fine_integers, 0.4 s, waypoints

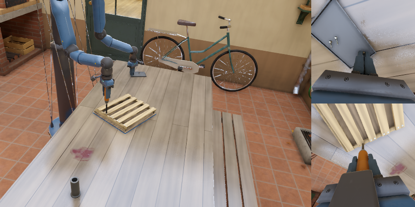R 488 -290 198, 0 0 -100, 88 -48 0, 30. L 299 408 19, 0 0 -100, -18 -98 0, 7. Base. Camera 1273 -1474 1065, -30 79 -54, 90 42 12
48804,-28954,19844,26984,16068,1,3000,29912,40763,1907,-31259,2811,-15,658,0,0,0

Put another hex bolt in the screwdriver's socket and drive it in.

48725,-29060,19188,27044,16099,-10,82,30293,41565,1925,-30735,6384,-26,734,-4,52,-1
